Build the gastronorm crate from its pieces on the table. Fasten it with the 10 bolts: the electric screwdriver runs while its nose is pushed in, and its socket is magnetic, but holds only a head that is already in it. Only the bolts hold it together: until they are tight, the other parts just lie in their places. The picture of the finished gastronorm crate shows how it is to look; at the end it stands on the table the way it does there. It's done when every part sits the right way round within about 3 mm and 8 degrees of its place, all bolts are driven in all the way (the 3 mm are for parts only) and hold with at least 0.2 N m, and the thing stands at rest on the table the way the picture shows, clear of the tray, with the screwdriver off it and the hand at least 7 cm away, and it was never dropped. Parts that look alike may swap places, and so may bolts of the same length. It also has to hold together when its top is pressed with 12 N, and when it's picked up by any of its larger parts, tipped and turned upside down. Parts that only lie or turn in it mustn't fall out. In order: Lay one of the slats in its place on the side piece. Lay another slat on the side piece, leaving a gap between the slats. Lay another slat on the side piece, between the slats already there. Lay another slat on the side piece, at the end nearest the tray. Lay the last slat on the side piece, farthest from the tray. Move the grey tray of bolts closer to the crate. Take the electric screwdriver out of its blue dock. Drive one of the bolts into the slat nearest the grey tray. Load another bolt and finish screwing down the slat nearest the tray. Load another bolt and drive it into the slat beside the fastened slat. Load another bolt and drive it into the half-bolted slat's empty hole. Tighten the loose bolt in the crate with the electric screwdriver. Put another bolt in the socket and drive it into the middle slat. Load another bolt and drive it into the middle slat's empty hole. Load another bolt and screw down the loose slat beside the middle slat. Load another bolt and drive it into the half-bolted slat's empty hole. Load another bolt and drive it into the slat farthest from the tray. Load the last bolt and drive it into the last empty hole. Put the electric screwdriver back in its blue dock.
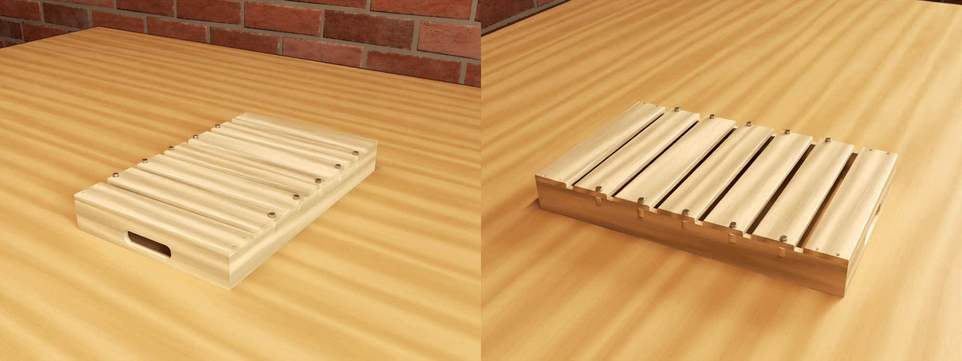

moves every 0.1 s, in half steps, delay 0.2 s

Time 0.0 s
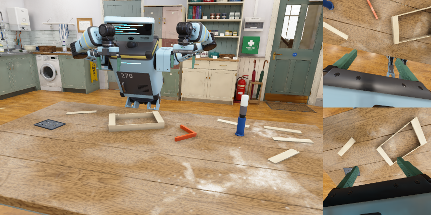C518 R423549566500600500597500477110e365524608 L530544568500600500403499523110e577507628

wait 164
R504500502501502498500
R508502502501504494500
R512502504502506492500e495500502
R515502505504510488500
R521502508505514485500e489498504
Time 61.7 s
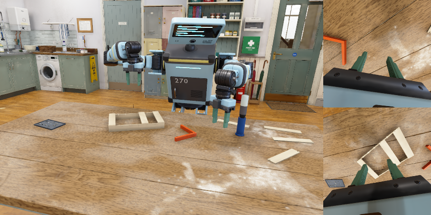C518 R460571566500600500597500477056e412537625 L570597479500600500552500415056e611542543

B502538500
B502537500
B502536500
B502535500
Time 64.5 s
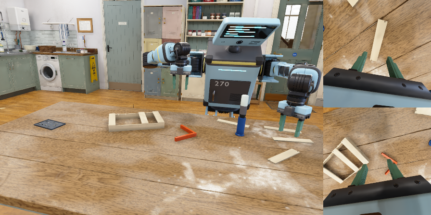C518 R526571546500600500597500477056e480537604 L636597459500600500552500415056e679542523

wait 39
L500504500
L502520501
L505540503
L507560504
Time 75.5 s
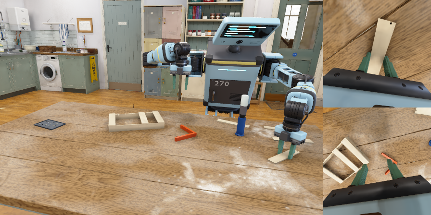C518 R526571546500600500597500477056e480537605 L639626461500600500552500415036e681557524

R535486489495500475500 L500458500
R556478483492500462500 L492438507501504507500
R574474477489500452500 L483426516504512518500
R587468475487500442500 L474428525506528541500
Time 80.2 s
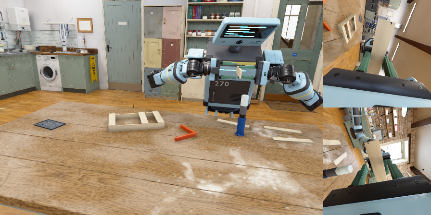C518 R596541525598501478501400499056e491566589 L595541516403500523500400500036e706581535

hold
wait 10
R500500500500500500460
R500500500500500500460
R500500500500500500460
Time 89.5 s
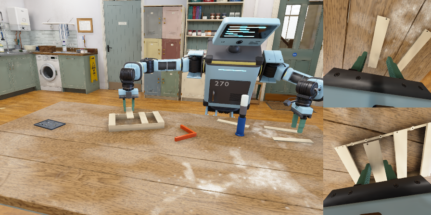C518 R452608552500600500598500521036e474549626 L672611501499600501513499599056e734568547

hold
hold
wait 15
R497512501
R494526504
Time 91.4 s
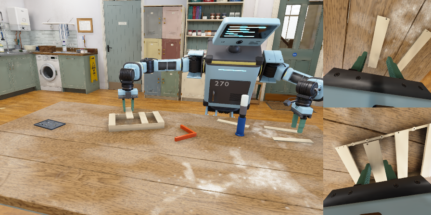C518 R451608552501600500598499521036e474549626 L673611501499600501513499599056e734568547

R491532504
R492528503
R495522502
R499516502
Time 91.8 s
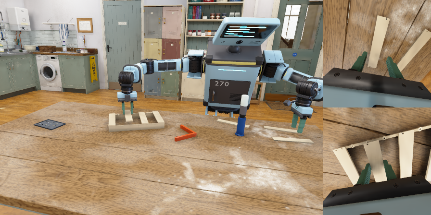C518 R450613553501600500598499521036e474550626 L672611501499600501513499599056e734568547

R500514500
R498512499
R498508499
hold
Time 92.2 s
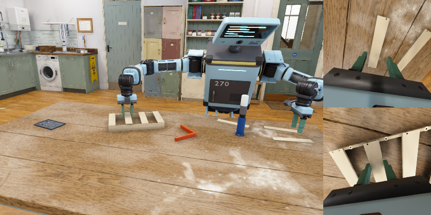C518 R449617553500600500598499521036e474551626 L673611501499600501513499599056e734568547

hold
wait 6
R500500500500500500514
R500500500500500500508
hold
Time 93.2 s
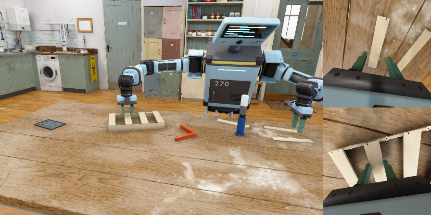C518 R449617553500600500598499521036e475552625 L673611501499600501513499599056e734568547

hold
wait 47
L496510498498500499500
L490528497
L485544499
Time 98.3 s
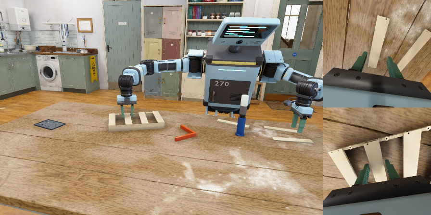C518 R449617553500600500598499521044e475552625 L673611501499600501513499599056e734568547

L485552499
L487546498
L492532498
L497522501
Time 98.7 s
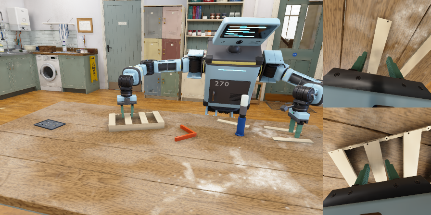C518 R449617553500600500598499521044e475552625 L670619501500600500513500599056e732571547

L500520500
L500516500
L500508500
hold
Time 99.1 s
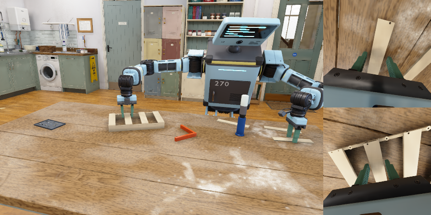C518 R449617553500600500598499521044e475552625 L669625501500600500513500599056e731574547

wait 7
L500500500
hold
hold
L500500500500500500460
L500500500500500500460
L500500500500500500460
L500500500500500500460
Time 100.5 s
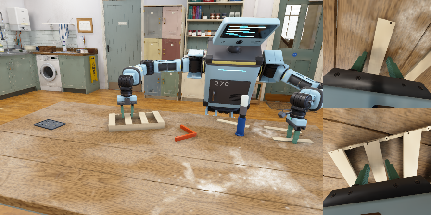C518 R449617553500600500598499521044e475552625 L669626501500600500513500599056e731574547

hold
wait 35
R502496501500500500512 L500494500
R512480499497500492500 L498476499
R528464494495502475500 L496454500
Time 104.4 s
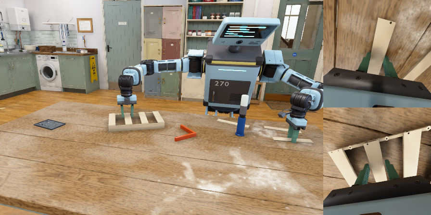C518 R449617553500600500598499521044e475552625 L669626501500600500513500599036e731574547

R560458488488506444500 L485432503502494505500
R591454484483508419500e502500492 L470420507504488513500e496474487
R604448481483508410500 L450420510511474528500
R608442476485506414500 L431422512516460539500
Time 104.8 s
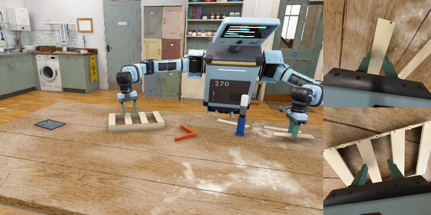C518 R457611552521598495596480520056e474551626 L667616501498600500511500599036e731571545

R607442478488506422500 L420424516522456545500
R603442478491506430500 L415424517526456547500
R599442481493504438500 L414424519531458545500
R598444483496504446500 L414424519534460544500
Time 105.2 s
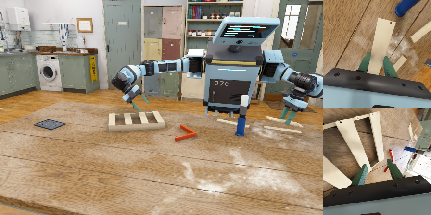C518 R479599547573566483568430520056e475554625 L654599504472596507487488598036e729569543

R596446484498504454500e498502513 L415424517536462543500e485510490
R594446483500504460500 L418426517539464542500
R590450483503502468500e502522510 L425426516541468539500
R587456484504502475500e505538507 L427428515540474536500
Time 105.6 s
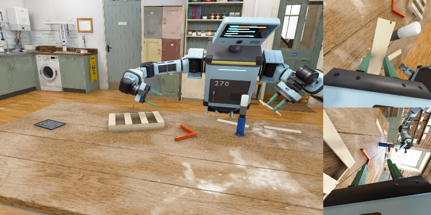C518 R501587543593532479536409522056e475556627 L635582508439578515467457584036e726571541

R587454484503502477500e507538504 L425426516544476538500
R587448484504502479500e505530498 L422422517548476538500
R592450482506500483500 L422420517552480540500
R594450483506500488500e506528483 L423418515552484540500
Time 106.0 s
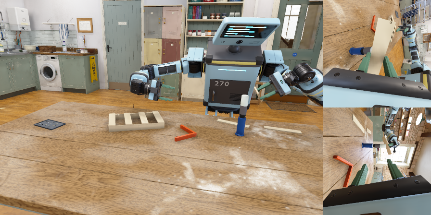C518 R520576540597513478517403519056e476562629 L619566511417552521468425558036e720575539

R592450482505500489500e512536477 L428424513549488536500
R590452483506502492500e518544469 L437434513546494532500
R590452483508502493500e522546462 L453448510537496525500
R592456482508500493500e527548451 L468466506525498517500
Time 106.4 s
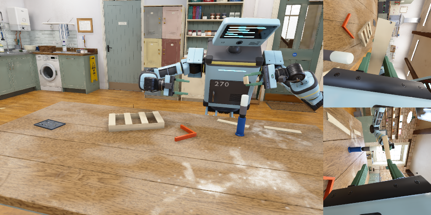C518 R540565536598504478507401515056e477568625 L602549515404518523487403520036e710581536

R592456482507500495500e532546442 L483482503513498509500
R590452483508500497500
R590454483508500497500
R591454484508502497500
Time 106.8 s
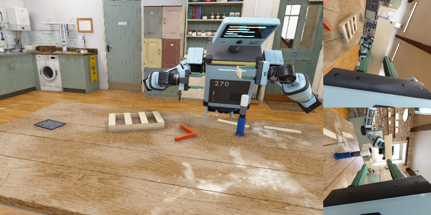C518 R560555532598501478503400509056e483578614 L595541516403500523500400500036e703584536

R583460486508502497500
R572466487507500499500
R555474490
R539482493503500499500
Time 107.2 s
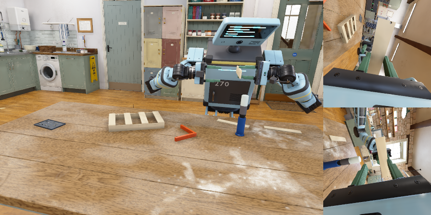C518 R579545528597500478501400503056e488577601 L595541516403500523500400500036e703584536

R521490497
hold
hold
hold
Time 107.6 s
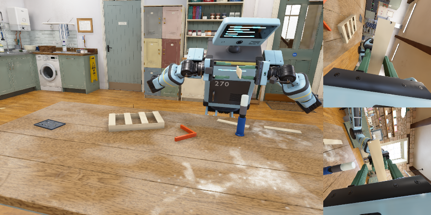C518 R588541527598500478500400500056e491574593 L595541516403500523500400500036e703584536

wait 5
R501500498
R511500496
R523500494
R530500493
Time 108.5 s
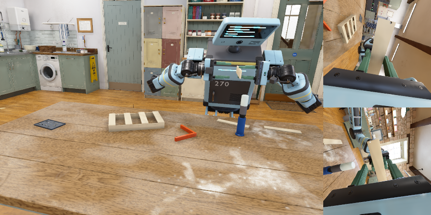C518 R589541527598500478500400500056e491574593 L595541516403500523500400500036e703584536

R530500493
R530498495
R528500494
R518500496
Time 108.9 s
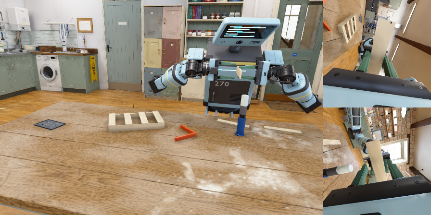C518 R595541525598500478500400500056e493574589 L595541516403500523500400500036e703584536

hold
hold
hold
hold
hold
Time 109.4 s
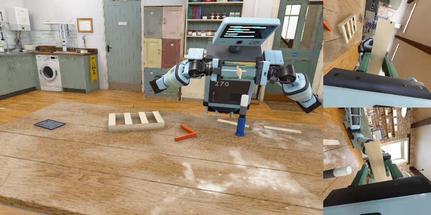C518 R598541524598500478500400500056e495573587 L595541516403500523500400500036e703584536

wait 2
R500500500502500501460
R500500500502500501460
R500500500500500500460
R500500500500500500460
R500500500500500500490
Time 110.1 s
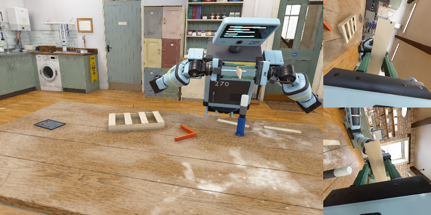C518 R598541524598501478501400499042e495573587 L595541516403500523500400500036e703584536

R500500500500500500490
R500500500500500500490
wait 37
L499498502500500500520
hold
L500500500
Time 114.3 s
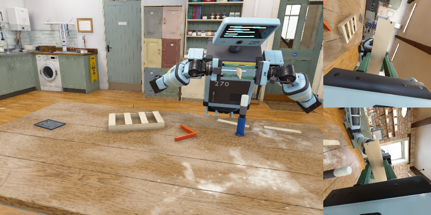C518 R598541524598501478501400499036e495573587 L595541516403500523500400500036e703584536

hold
R493500501 L505502498
R475500505 L523502494
R453506510498500504500e477498533 L543502490499500497500
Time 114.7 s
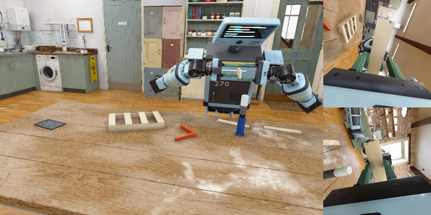C518 R598541524598501478501400499036e495573587 L595541516403500523500400500056e703584536

R432522515499500515500 L564510490498502490500
R419538517498500526500 L576520491494502477500
R410548519500498531500 L581534496490500459500
R404552521500498536500 L581540499486500444500
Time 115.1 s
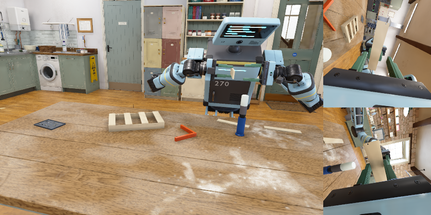C518 R588543526597505478505400500036e490572593 L603542514403503523497400501056e710583538

R403554523499496538500e466466554 L583546500485500436500
R403554523499496538500 L586546499485500436500
R401554522500496536500 L589546498485500436500
R401554522499496538500 L590546499485500436500
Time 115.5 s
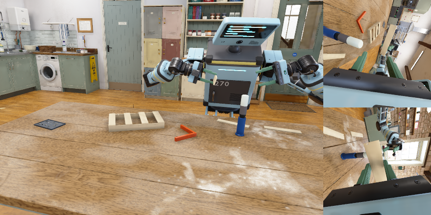C518 R568554531593529479530405501036e482567606 L621550514411541521460409510056e723570539

R400554521499494538500 L590544499486500435500
R401552522500494536500 L591542497486500435500e513452500
R401554519502494537500e488476532 L592540495485500436500
R401552519502494537500 L591538497486502439500e512458506
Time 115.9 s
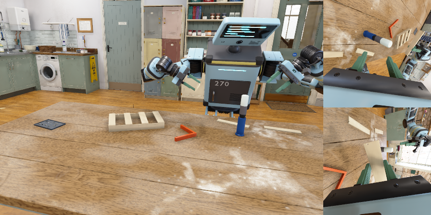C518 R547566536583553481554416503036e478562616 L641560513440579514423439518056e729558540

R401550519502494537500 L581532499488502444500e513454509
R401554522502492537500 L569526497490500453500e513456509
R398552520502492537500 L550518498493500465500e510464507
R395552521502492537500 L534512499496500478500
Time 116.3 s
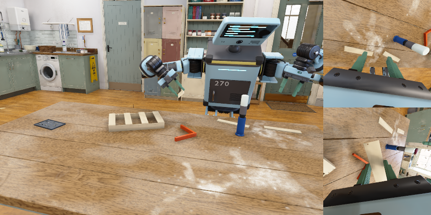C518 R525577540567573485574433506036e476557623 L660568513481598505405480523056e732549541

R397550522504492536500 L516504499497500487500e504486502
R399550523504492536500
R400548521504492536500
R397546522504490536500e498490513
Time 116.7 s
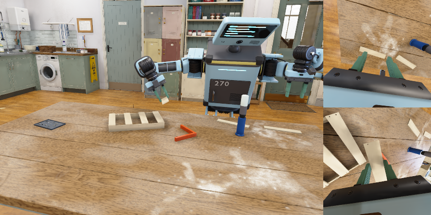C518 R502588545546588490589455510036e475556627 L668571512500600501403500523056e734543543

R399550523506490537500
R401546519505492534500
R408542518504492531500
R421532514504492527500
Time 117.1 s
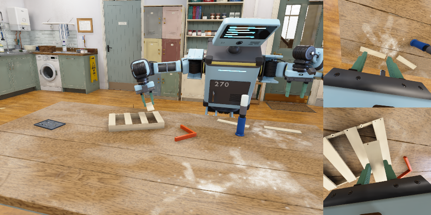C518 R480599550522598496597479516036e474555629 L668571512500600501403500523056e734543542

R444524510503494520500
R465518507503496513500
R483508503501498507500
R496502500
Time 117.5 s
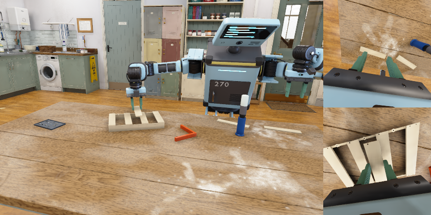C518 R463606553503600500598497521036e474556630 L668571512500600501403500523056e734543542

hold
hold
hold
hold
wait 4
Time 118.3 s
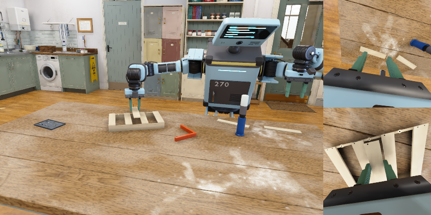C518 R461607554500600500598500521036e474556630 L668571512500600501403500523056e734543542

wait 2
R500502500
R497514505
R496530512
R498532513
R499526506
R501520503
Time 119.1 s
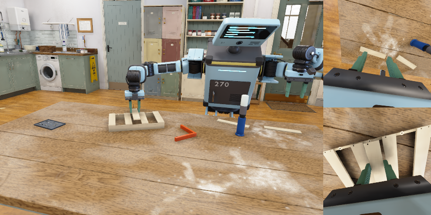C518 R460612555500600501598500521036e474556631 L668571512500600501403500523056e734543542

R500518500
R500510500
hold
R500500500
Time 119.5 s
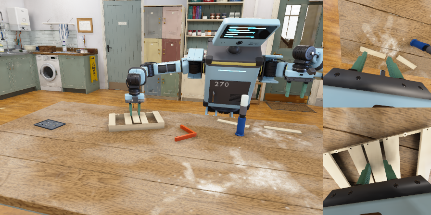C518 R460616556500600500598500521036e474557632 L668571512500600501403500523056e734543542

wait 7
R500500500500500500514
R500500500500500500505
hold
hold
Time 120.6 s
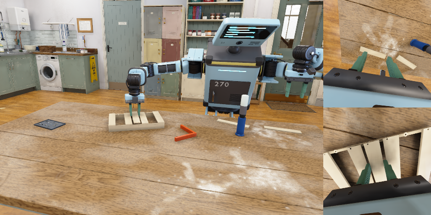C518 R460616556500600500598500521036e474557632 L668571512500600501403500523056e734543542

hold
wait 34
R509496500500500500515
R525486499500498500500
R547484499500492500500
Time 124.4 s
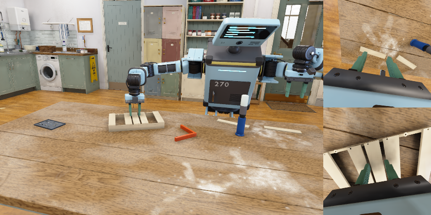C518 R461616556500600500598500521041e474557632 L668571512500600501403500523056e734543542

R572492503500488500500
R593498507500486500500
R603500505500484500500e500496500
R606500502500484500500
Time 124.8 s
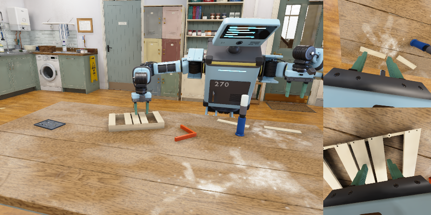C518 R473614556500600500596500528056e474556633 L668571512500600501403500523056e734543542

R609500502501484498500
R608500503501482498500
R606500502501482498500
R608500503500484500500
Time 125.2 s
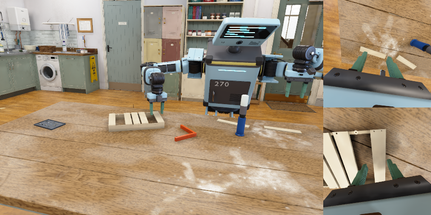C518 R496613557499600500592500539056e474557632 L668571512500600501403500523056e734543543

R609500506500484500500
R609498506501484498500
R607498505501484498500e519526436
R607498505500482500500
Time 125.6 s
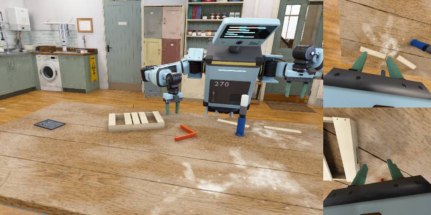C518 R520613558499600500586501551056e476562623 L668571512500600501403500523056e734543543

R607498505500482500500
R608500503501484498500
R606500502501484498500e551528414
R606500502500484500500e553508408
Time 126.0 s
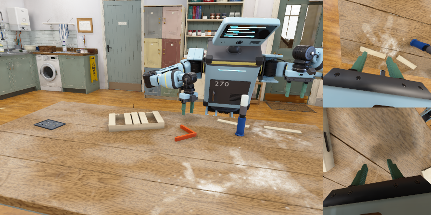C518 R543613559499600500579501561056e482569608 L668571512500600501403500523056e734542543

R606500502500482500500e557490406
R606500502501482498500e565484407
R606498502501484498500e572476411
R607498505500484500500
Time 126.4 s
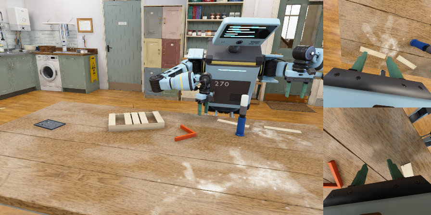C518 R567613560499600500570501571056e494572588 L668571512500600501403500523056e734542543

R607498505500484500500e593494424
R604500503501484498500e591478432
R593500502501486498500
R575500502498488499500e571490462
